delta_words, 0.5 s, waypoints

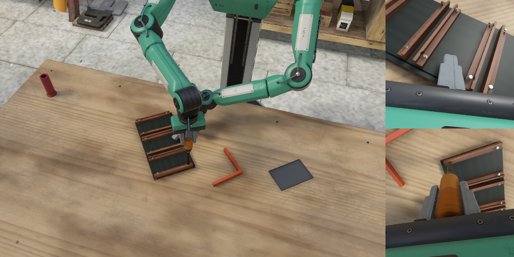R -12 939 721, 0 100 0, -97 0 -22, 33. L -69 1092 856, -66 51 -55, -64 0 76, 0. Base. Camera 1122, 0 77 64, 100 0 0

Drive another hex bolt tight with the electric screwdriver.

R down 5 tipaway 0 close 10 L right 2 down 11 tipaway 1 tipright 1 open 3
